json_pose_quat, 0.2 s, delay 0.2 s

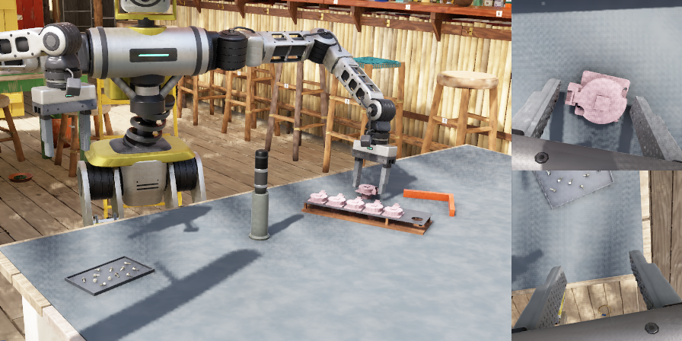R 419 -253 247, 0 0 -100, 32 -95 0, 64. L 256 555 35, 5 -12 -99, -91 -42 1, 71. Base. Camera 1734 -404 589, -88 37 -29, 38 92 2
{"right": {"position": [0.419, -0.253, 0.247], "rotation": [0.001, -0.987, -0.160, -0.003], "gripper": 0.064}, "left": {"position": [0.256, 0.555, 0.035], "rotation": [0.037, 0.840, -0.539, 0.052], "gripper": 0.071}, "base": [0.000, 0.000, 0.000]}

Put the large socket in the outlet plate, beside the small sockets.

{"left": {"position": [0.256, 0.554, 0.036], "rotation": [0.092, 0.828, -0.535, 0.140]}}
